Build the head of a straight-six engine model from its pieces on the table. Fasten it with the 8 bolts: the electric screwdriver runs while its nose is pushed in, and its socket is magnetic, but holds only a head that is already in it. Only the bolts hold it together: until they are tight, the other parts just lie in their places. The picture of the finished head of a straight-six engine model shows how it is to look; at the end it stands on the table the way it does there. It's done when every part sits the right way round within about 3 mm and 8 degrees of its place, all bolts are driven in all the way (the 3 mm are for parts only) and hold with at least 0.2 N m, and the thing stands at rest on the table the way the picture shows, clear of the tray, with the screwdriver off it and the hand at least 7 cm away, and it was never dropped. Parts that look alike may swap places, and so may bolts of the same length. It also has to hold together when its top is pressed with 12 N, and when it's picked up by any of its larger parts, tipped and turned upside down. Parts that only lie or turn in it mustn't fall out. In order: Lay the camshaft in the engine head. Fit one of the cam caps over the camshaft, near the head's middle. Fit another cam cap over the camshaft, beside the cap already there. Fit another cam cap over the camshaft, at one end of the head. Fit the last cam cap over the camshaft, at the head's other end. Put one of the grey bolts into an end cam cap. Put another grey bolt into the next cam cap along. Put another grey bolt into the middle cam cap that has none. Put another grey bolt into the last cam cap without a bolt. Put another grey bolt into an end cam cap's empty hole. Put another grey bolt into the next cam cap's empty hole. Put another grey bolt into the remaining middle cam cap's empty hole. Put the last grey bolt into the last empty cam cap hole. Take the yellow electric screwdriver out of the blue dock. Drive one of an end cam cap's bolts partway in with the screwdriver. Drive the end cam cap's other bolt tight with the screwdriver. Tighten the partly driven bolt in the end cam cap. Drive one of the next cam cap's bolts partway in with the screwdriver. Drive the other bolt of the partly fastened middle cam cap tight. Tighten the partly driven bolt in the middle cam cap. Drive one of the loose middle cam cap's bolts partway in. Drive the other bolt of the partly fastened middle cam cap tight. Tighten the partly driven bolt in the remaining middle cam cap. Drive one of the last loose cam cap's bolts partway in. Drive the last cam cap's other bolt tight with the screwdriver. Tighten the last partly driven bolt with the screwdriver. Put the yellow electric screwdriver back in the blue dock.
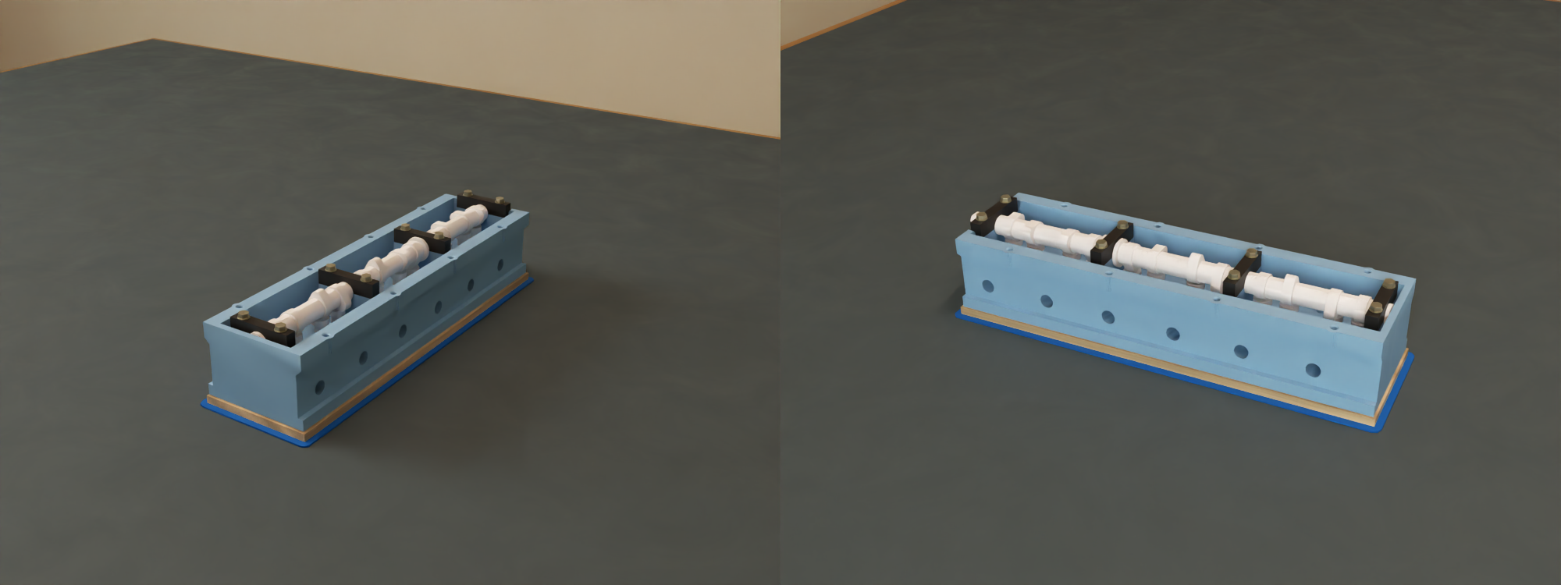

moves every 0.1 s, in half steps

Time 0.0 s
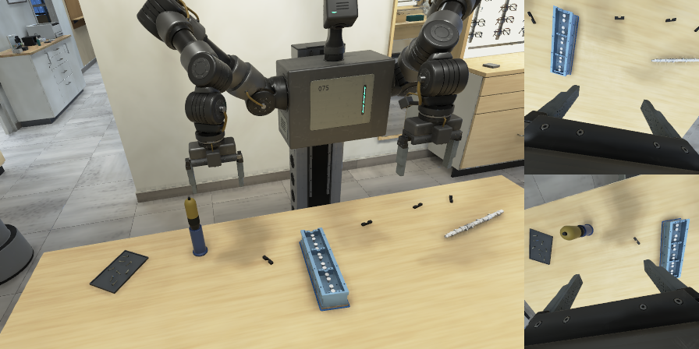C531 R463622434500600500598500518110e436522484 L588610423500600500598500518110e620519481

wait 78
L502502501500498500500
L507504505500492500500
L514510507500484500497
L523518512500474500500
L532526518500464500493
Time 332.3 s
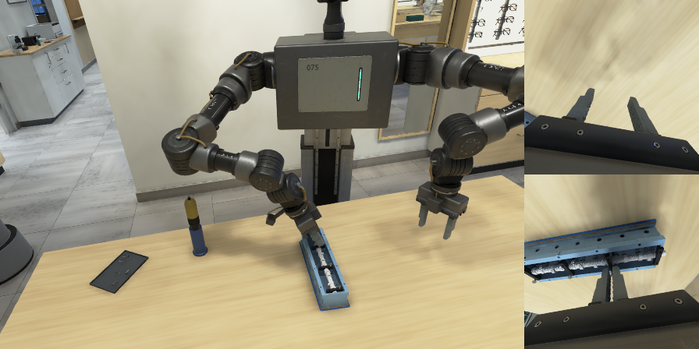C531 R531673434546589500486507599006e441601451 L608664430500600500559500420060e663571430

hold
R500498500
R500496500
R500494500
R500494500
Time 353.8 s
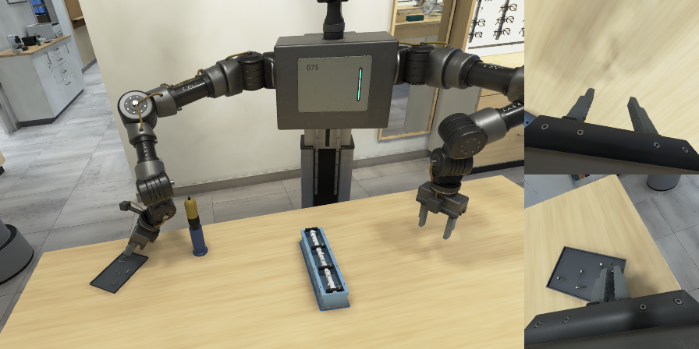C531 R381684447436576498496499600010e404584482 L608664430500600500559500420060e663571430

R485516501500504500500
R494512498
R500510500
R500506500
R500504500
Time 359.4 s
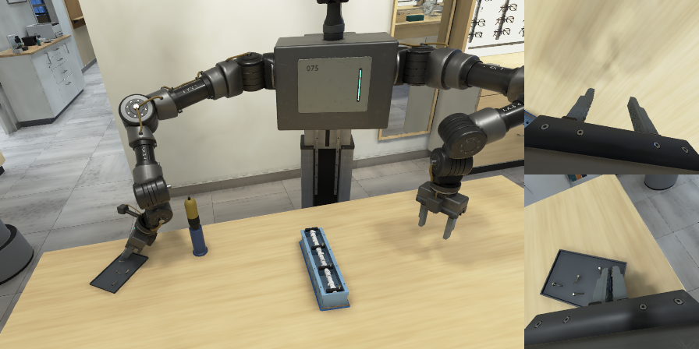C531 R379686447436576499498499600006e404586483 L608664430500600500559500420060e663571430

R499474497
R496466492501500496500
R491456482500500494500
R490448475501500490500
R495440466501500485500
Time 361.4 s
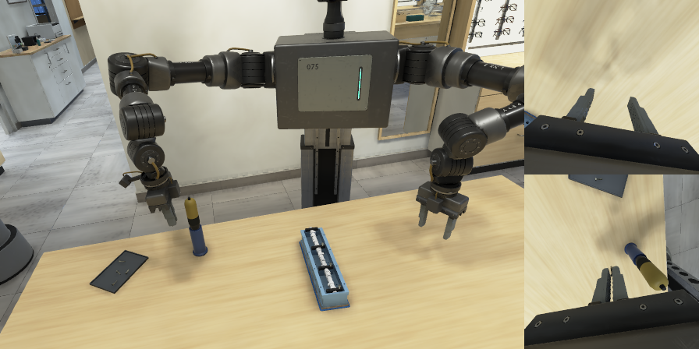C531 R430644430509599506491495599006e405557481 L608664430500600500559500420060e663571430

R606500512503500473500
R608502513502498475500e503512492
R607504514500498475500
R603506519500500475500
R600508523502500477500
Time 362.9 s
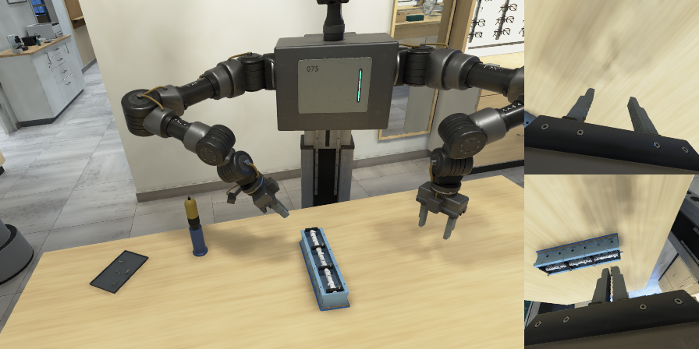C531 R509655446559580510486498599006e415580466 L608664430500600500559500420060e663571430

R582532531500500489500
R575534528499500491500e537546473
R563534524501500492500
R546534520500500494500
R531534515499500496500
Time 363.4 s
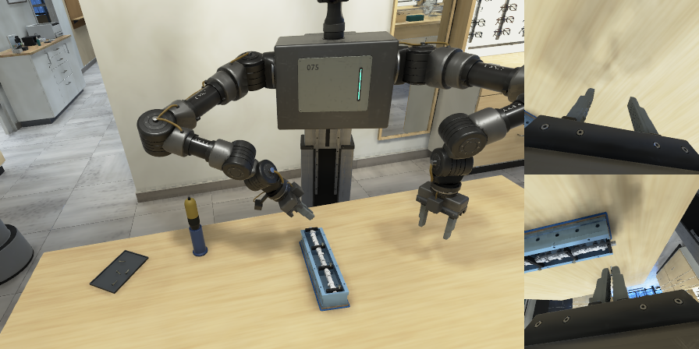C531 R527664453565575510485499599006e424592460 L608664430500600500559500420060e663571430

R516528508
R508522503
R502516501
R500510500
R500504500
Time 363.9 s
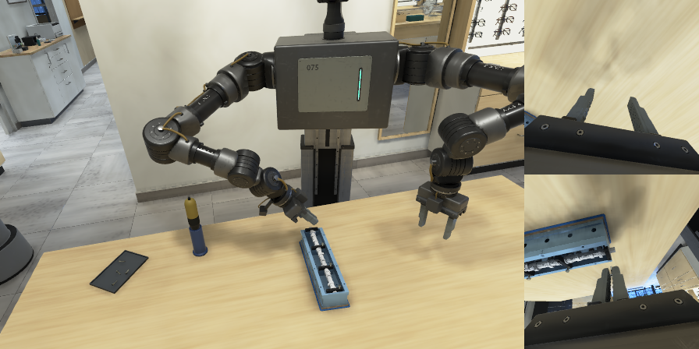C531 R530669454566574510486500599006e426597460 L608664430500600500559500420060e663571430

hold
hold
hold
hold
hold
R500500500
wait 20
R500502500
R500504500
R500508500
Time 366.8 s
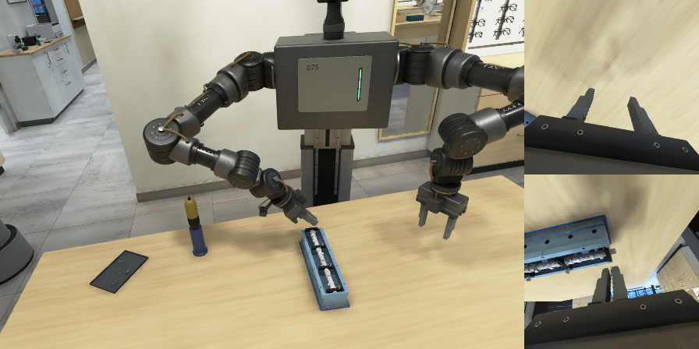C531 R530670454566574510486500599006e426598460 L608664430500600500559500420060e663571430

R500510500498500499500
R502510501
R500510500498500499500
R499508502498500499500
R499506502
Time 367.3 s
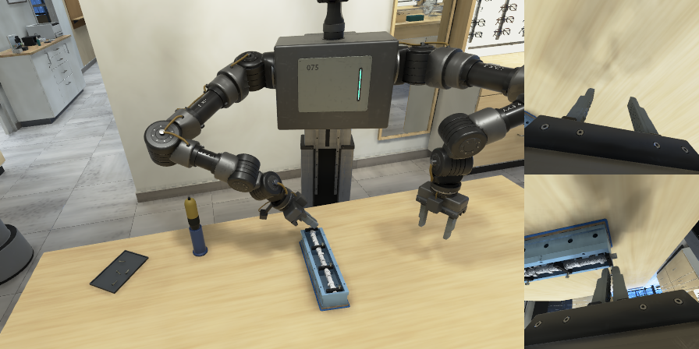C531 R530673454567574509485501599006e426600461 L608664430500600500559500420060e663571430

R500504500
R499504497
R498504499
R500506500
hold
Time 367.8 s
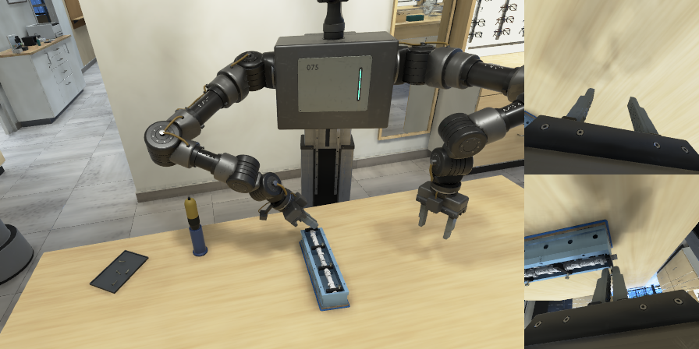C531 R530673454567574509486502599006e426600461 L608664430500600500559500420060e663571430

R500500500
hold
hold
hold
R499502502
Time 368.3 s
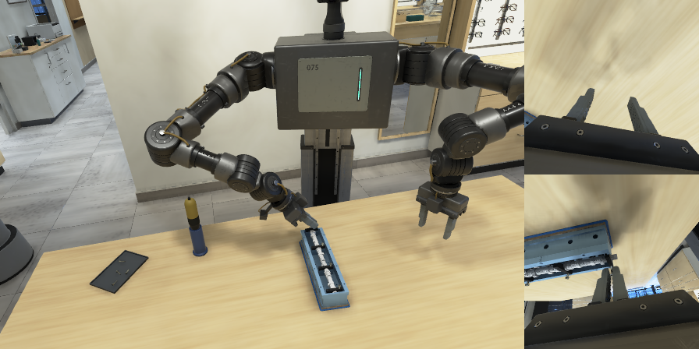C531 R530673454567574509486502599006e426600461 L608664430500600500559500420060e663571430

hold
hold
hold
hold
hold
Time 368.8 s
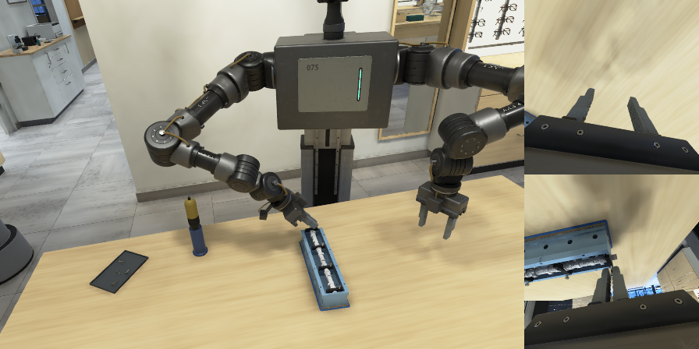C531 R530673454567574509486502599006e426600461 L608664430500600500559500420060e663571430

hold
R500504500
hold
hold
hold
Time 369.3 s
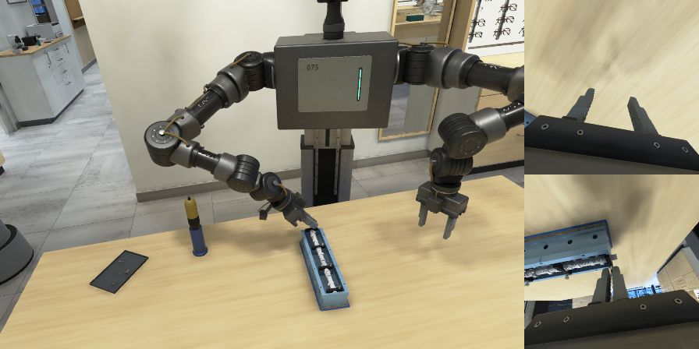C531 R530673454567574509486502599006e426600462 L608664430500600500559500420060e663571430

hold
hold
hold
hold
hold
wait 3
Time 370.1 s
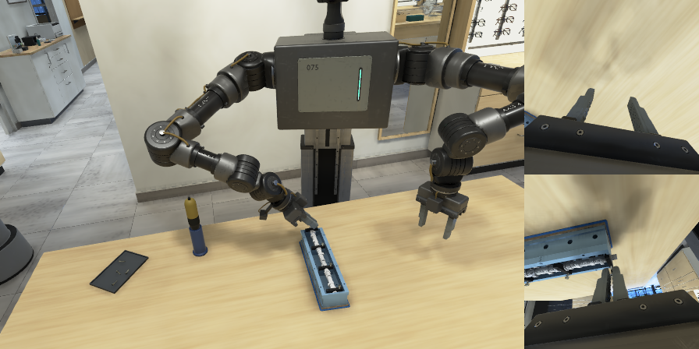C531 R530673454567574509486502599006e426600461 L608664430500600500559500420060e663571430

hold
hold
hold
R499506497
hold
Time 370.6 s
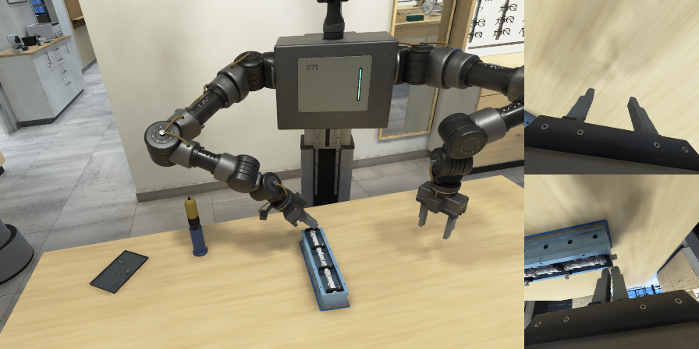C531 R530673454567574509485501599006e426600461 L608664430500600500559500420060e663571430

R500500500500500500500
R500502500
hold
hold
hold
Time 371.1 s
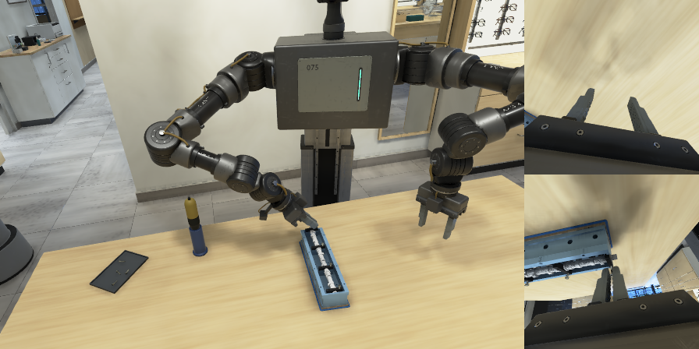C531 R530673454567574509485501599006e426600462 L608664430500600500559500420060e663571430

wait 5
R500504500
R503504499
hold
R502504501
hold
R501504503
R500500500
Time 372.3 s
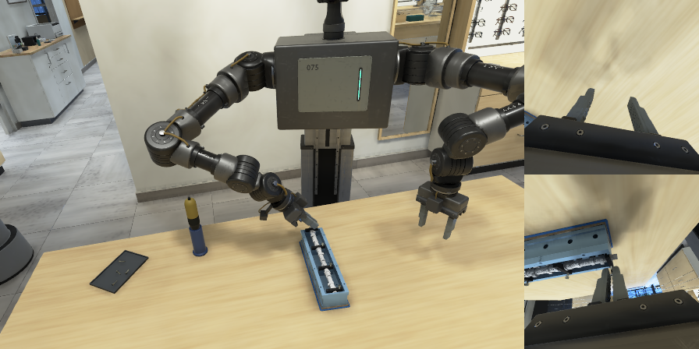C531 R530673454567574509485502599006e426600462 L608664430500600500559500420060e663571430

R499502502
hold
hold
hold
hold
hold
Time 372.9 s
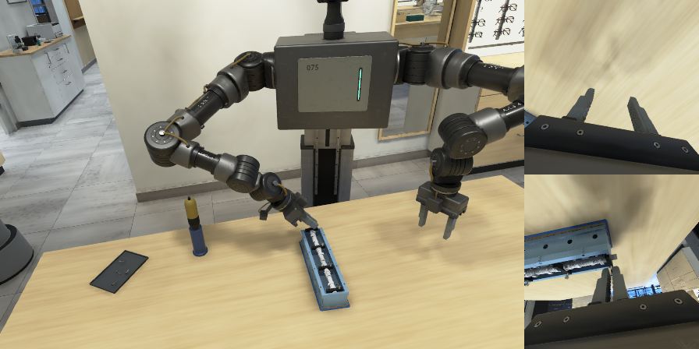C531 R530673454567574509485502599006e426600462 L608664430500600500559500420060e663571430

hold
hold
R502504501
R499504502
R497504501
R498506499
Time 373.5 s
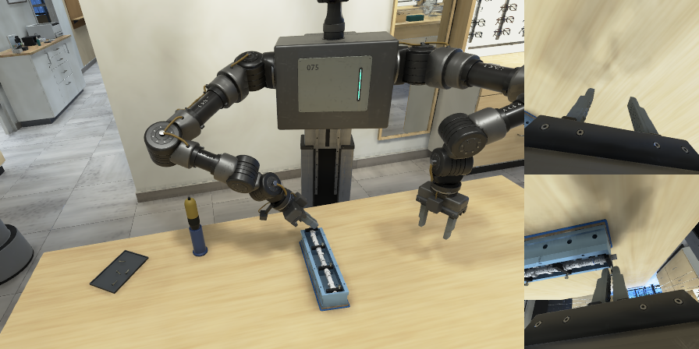C531 R530673454567573509485502599006e425601462 L608664430500600500559500420060e663571430

R501506498
R500502500
hold
hold
hold
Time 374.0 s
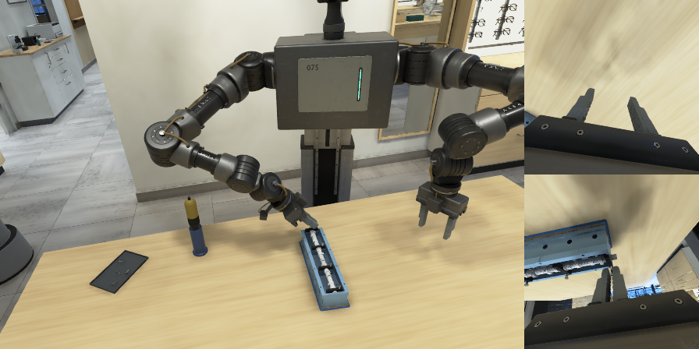C531 R530673454567574509485501599006e426600462 L608664430500600500559500420060e663571430

hold
hold
hold
hold
hold
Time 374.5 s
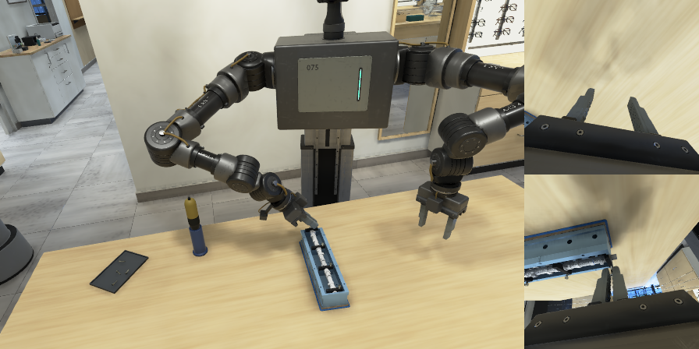C531 R530673454567574509485502599006e426600462 L608664430500600500559500420060e663571430

hold
R498504499
hold
R499502497
R499500497
R501496498
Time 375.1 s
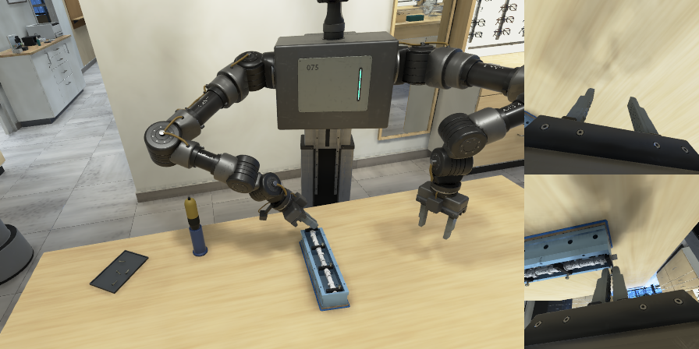C531 R530673454567574509485501599006e426600462 L608664430500600500559500420060e663571430

R500492500
R502490501
R499492502
hold
R500498500
hold
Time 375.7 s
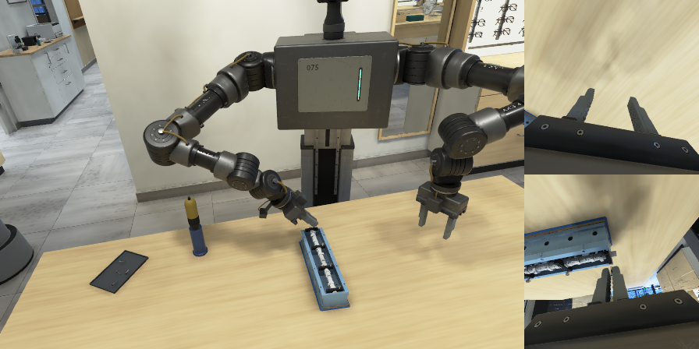C531 R530671454567574509485502599006e425599461 L608664430500600500559500420060e663571430

hold
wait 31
R500502500
R500504500
R499506502
R499508502
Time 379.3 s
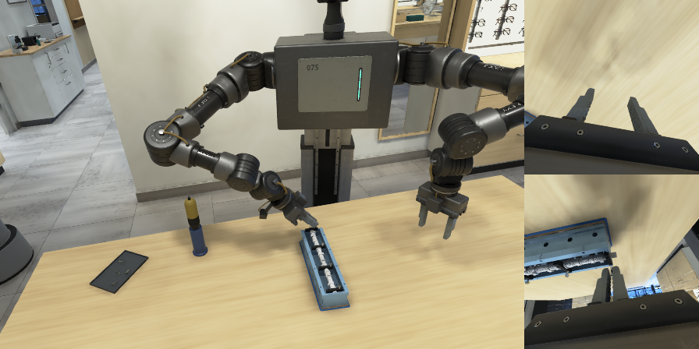C531 R530672454567574509485501599006e425600461 L608664430500600500559500420060e663571430

R500508500499502502500
R500506500
R500504500500500500500
R498504499
R498506499
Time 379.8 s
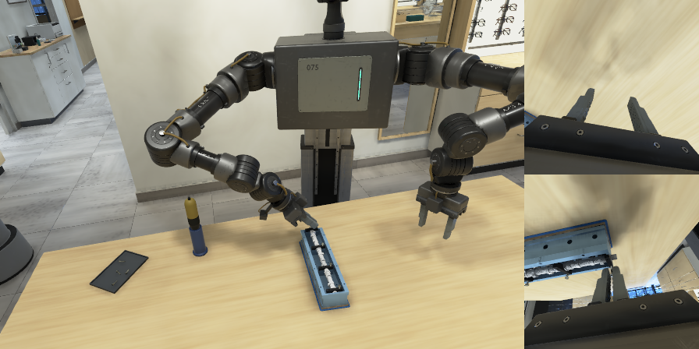C531 R530673454567574508486502599006e426601462 L608664430500600500559500420060e663571430

R498508499
hold
R500500500500500500500
R500502500
R500502500499500502500
